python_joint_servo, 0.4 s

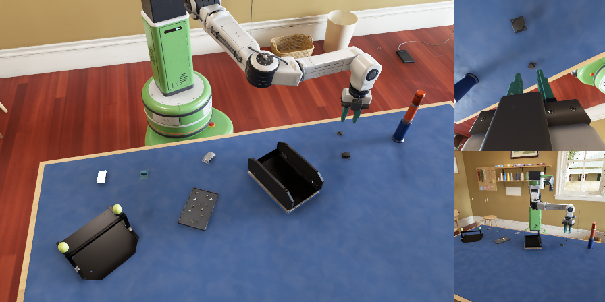R joints 2 78 -89 82 77 -90 119, 850 334 865, 0 0 -100, -63 -78 0, 32. Torso joints 378. Base. Camera 1489 -558 1819, -57 33 -75, 49 87 0
arm.servo_j([0.028, 1.356, -1.548, 1.431, 1.350, -1.563, 2.081])
arm.gripper.move(0.032)
torso.move(0.378)
base.move(0.000, 0.000, 0.000)

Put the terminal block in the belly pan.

arm.servo_j([0.019, 1.289, -1.552, 1.434, 1.285, -1.552, 2.581])
torso.move(0.380)
